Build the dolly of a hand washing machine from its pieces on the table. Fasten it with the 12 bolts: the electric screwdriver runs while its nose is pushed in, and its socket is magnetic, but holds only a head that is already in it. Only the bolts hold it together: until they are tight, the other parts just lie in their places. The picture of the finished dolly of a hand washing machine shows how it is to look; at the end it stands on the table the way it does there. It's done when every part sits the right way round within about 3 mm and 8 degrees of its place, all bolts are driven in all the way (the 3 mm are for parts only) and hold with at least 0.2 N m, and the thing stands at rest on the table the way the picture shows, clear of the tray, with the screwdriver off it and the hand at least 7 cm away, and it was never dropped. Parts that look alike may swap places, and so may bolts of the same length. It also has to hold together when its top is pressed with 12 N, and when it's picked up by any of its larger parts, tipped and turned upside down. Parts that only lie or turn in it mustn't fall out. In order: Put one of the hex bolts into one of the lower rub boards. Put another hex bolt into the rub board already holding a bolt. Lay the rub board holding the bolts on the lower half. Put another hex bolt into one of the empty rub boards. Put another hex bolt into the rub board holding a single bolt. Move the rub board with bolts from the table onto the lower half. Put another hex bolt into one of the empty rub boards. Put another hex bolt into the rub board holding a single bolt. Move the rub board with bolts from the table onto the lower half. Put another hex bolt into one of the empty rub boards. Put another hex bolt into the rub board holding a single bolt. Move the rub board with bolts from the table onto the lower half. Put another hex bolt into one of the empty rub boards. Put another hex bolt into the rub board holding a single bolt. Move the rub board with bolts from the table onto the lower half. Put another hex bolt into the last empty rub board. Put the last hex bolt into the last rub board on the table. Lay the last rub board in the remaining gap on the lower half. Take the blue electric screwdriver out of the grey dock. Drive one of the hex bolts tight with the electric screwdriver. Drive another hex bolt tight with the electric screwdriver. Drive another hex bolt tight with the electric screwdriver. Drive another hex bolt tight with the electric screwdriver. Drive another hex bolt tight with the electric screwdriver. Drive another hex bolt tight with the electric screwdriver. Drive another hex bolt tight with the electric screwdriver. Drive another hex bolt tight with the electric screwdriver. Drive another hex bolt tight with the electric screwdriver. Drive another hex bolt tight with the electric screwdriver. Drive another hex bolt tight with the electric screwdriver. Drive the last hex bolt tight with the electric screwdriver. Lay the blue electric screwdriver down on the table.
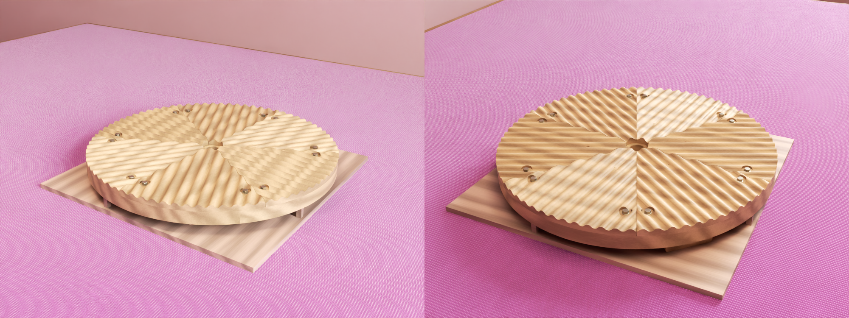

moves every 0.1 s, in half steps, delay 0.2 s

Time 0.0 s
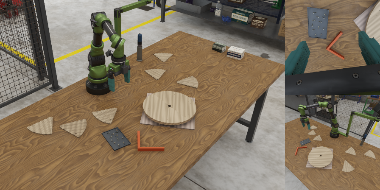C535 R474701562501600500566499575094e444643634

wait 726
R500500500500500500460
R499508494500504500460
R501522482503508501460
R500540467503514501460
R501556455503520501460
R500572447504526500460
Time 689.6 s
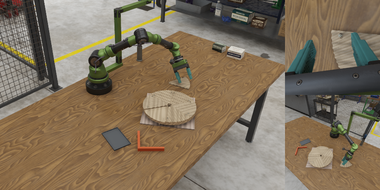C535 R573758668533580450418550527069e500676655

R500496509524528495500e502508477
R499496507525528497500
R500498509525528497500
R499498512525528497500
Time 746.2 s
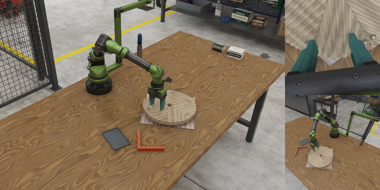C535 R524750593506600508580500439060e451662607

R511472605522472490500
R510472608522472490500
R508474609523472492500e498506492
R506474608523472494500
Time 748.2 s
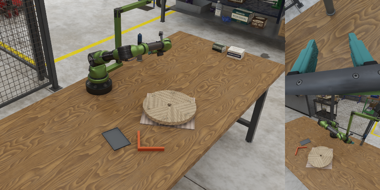C535 R520723709468556576592501539060e485682613

R472482601521474512500
R468482598519474513500e562546577
R468482594519474513500
R472484581517478512500
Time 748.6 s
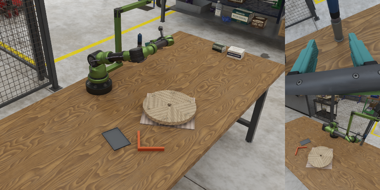C535 R513719731448541575582501557060e499691628

R476488568511482510500
R483490550510486507500
R488492532507492506500
R496496515503496503500
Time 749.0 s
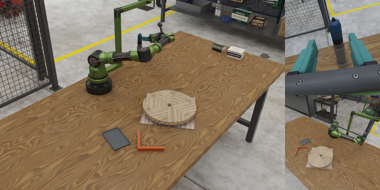C535 R508716748433528569572501570060e506698643

hold
hold
R500500500
hold
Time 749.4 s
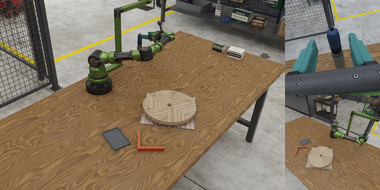C535 R507715750431525567570500572060e507698645

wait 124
R494508507e503512503
R485518516500498500500
R475526523500496500500
R472532526500494500500
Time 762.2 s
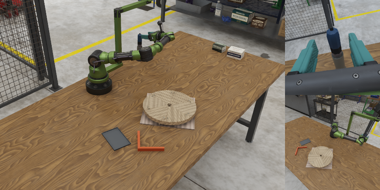C535 R506716752431526567570500572060e508700646

R472528526
R475518523
R478510519
R480508518
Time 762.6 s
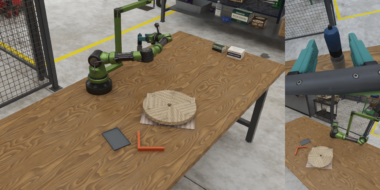C535 R500722757428525565567500574060e509702650

R480508518
R482508517
R487504510
R495502504
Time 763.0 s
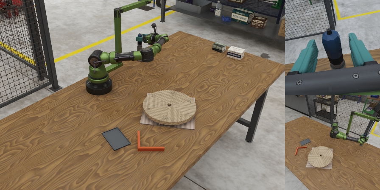C535 R496724761429526565567500574060e509703652

hold
R500500500500500500460
R500500500500500500460
R500500500500500500460
R500500500500500500460
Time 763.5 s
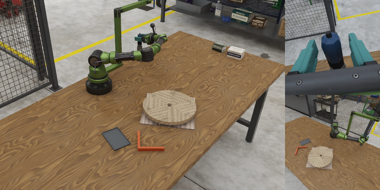C535 R495724762429526565567500574059e509703652

R500500500500500500462
hold
hold
hold
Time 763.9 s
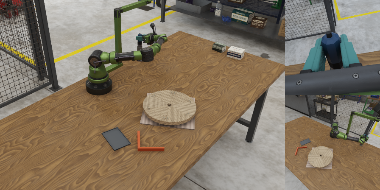C535 R495724762429525565567500574032e509703652

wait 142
R500496500
R500488500e500502500
R500476500
R500464500
R500452500
R500438500
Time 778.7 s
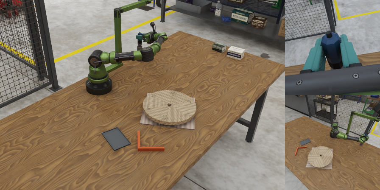C535 R495720762429526565567500574032e509701652

R500428500
R500422500e492466506
R503422501
R502422499
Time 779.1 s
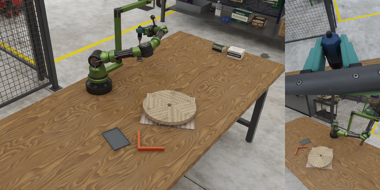C535 R495705762429526565567501574032e507694653

R508430490501504502500
R529450467501514502500
R551472443500524500500e484488428
R562490429500530500500
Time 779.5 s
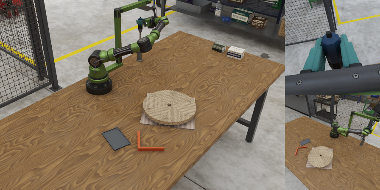C535 R498691759431525568571501571032e504686650

R568500422500532500500
R569504420500530500500
R568506418500530500500e466504421
R567506416500532500500
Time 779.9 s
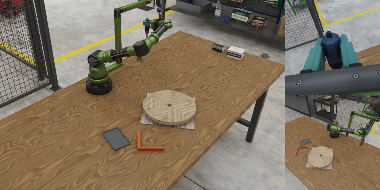C535 R512691742449526582585501553032e498685632

R566506414500532500500
R564508413500532500500e456504434
R561510412500532500500
R560510411500532500500
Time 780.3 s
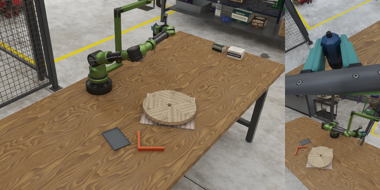C535 R526692724470526592595501531032e489686616

R560510411500532500500e456506452
R560510411500532500500
R559510409500532500500
R558512407500532500500
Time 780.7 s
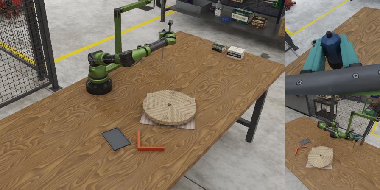C535 R538695704493526596600501507032e479687605

R556512406500532500500e463510468
R553512405500532500500
R552514403500532500500
R550516404500532500500
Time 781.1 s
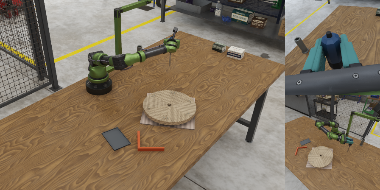C535 R550697684516526595599501483032e470688599

R548516403500532500500e468512479
R546518399500532500500
R545518398502532499500
R543518398502532499500
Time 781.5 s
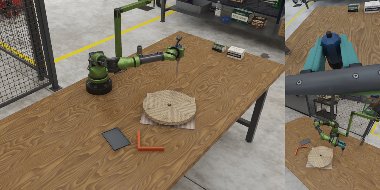C535 R561701663538526589592501460032e463690594

R541522404500532500500
R536526415500528500500e483516488
R527530435500522500500
R515536462500514500500
